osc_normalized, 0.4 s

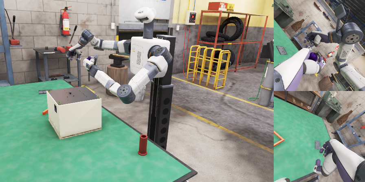R 498 -330 304, 0 0 -100, 87 -50 0, 14, tips 17 27 106, 17 67 108, 7 44 74, -10 40 66, -21 39 60. L 373 -272 321, -64 -76 10, -77 63 -13, 0, tips 35 -63 103, 20 -36 69, 5 -36 69, -9 -32 65, -21 -30 63. Base. Camera 915 1354 655, -48 -82 -32, -87 49 5

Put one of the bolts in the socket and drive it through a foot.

[0.000, 0.000, 0.000, 0.000, 0.000, 0.000, 0.72, 0.000, 0.000, 0.000, 0.000, 0.000, 0.000, 0.000, 0.000, 0.000, 0.000, 0.000, 0.000, 0.000, 0.000, 0.000, 0.000, 0.000, 0.000, 0.000, 0.000, 0.000, 1.00, 0.000, 0.000, 0.000, 0.000, 0.000, 0.000, 0.000, 0.000, 0.000, 0.000, 0.000, 0.000, 0.000, 0.000, 0.000, 0.049, -0.314, -0.069]
